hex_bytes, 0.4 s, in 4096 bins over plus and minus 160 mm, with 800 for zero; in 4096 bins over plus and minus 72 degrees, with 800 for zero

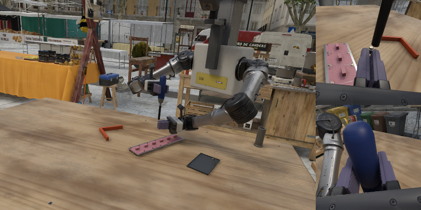R 43 223 1036, 49 -1 -87, -87 -1 -49, 31. L 47 407 1041, -95 0 -33, -33 0 95, 3. Base. Camera 501, 2 28 96, 100 -9 0

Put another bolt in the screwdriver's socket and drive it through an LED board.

7B880A820800800800FF7800800800800800800F09800800800
